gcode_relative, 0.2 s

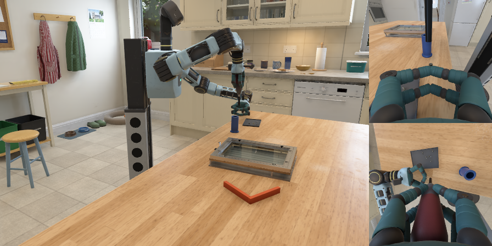R 447 91 239, 11 22 -97, -36 -90 -24, 7, tips 19 -11 129, 19 12 129, -19 10 128, -19 -11 129. L 465 142 62, -35 -89 -29, -93 37 0, 0, tips 19 5 108, 19 -4 108, -19 -5 108, -19 5 108. Base. Camera 198 -1501 485, -4 96 -28, 100 3 -1

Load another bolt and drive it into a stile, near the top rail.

T1 G91 G1 X0.1 Y5.9 Z-1.5 A0.0 B0.0 C0.0 S0.0
T1 M100 (index) 0.0 0.0 1.0
T1 M100 (middle) 0.0 0.0 1.0
T1 M100 (ring) 0.0 0.1 0.9
T2 G91 G1 X-0.6 Y0.2 Z0.3 A-0.9 B0.1 C-0.1 S0.0
